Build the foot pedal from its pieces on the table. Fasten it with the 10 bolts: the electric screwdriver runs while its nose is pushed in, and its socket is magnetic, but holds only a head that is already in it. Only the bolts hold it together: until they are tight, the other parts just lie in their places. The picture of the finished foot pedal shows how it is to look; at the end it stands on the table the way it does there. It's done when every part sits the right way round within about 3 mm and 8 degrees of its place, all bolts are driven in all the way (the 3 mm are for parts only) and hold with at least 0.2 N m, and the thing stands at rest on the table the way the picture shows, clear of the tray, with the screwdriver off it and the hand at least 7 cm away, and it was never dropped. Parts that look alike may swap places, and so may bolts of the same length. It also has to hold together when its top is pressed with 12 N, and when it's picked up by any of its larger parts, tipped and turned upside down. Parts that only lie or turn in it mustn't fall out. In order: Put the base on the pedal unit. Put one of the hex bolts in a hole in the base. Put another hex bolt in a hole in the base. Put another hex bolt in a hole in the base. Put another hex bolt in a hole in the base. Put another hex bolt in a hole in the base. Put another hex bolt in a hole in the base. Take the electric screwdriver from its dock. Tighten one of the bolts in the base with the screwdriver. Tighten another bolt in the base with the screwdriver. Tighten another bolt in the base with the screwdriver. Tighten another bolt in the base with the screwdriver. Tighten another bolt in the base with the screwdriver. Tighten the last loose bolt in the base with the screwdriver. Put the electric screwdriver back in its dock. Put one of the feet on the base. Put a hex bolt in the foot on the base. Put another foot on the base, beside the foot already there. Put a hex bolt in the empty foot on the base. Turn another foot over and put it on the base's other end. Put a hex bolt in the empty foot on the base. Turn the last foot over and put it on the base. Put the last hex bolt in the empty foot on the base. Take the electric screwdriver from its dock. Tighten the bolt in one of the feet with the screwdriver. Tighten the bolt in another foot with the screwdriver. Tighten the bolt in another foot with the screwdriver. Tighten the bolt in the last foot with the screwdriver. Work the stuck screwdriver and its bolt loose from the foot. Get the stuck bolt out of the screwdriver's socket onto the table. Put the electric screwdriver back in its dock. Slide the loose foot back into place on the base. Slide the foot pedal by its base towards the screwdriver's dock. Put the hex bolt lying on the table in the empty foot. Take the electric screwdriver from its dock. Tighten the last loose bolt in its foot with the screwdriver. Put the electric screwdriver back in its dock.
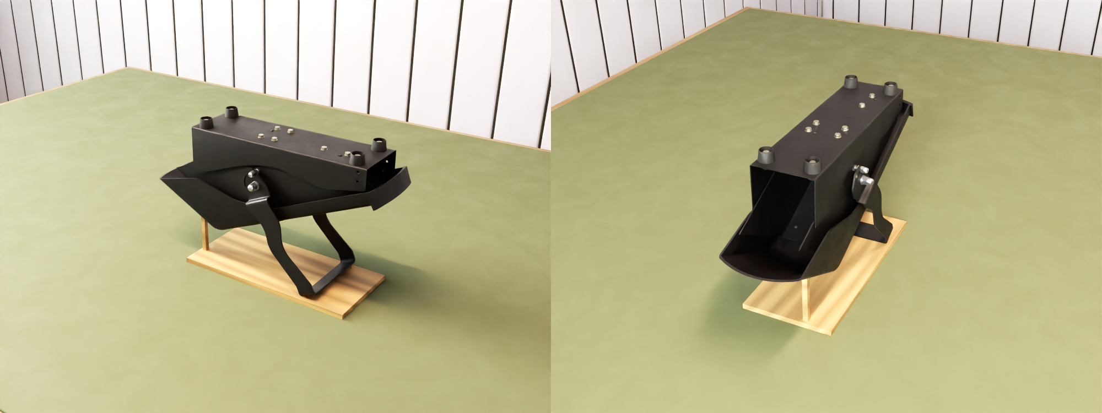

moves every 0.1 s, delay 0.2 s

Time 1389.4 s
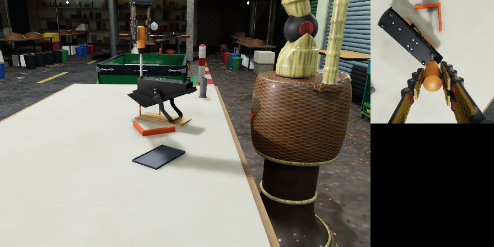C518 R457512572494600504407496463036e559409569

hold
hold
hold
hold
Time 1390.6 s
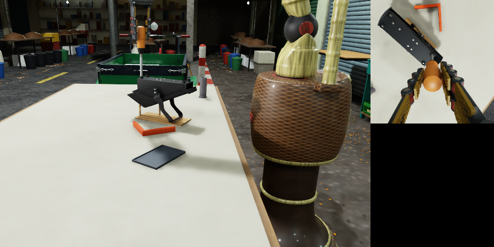C518 R457512572494600504407496463036e559409569

hold
hold
hold
hold
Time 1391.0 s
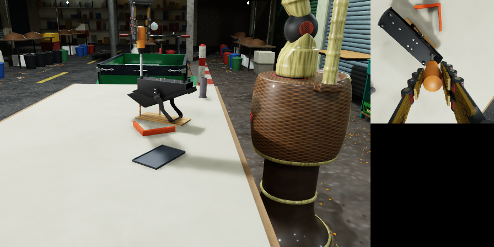C518 R457512572494600504407496463036e559409569

hold
hold
hold
hold
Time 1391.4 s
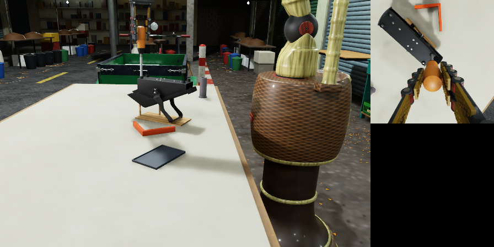C518 R457512572494600504407496463036e559409569

hold
hold
hold
hold
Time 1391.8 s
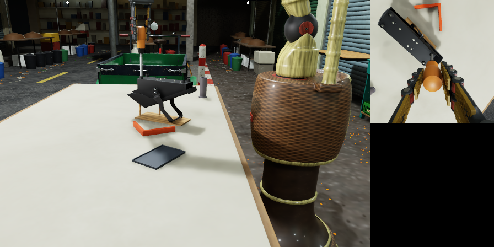C518 R457512572494600504407496463036e559409569

hold
hold
hold
hold
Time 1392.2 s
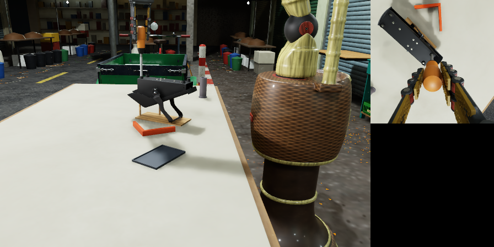C518 R457512572494600504407496463036e559409569

hold
hold
hold
hold
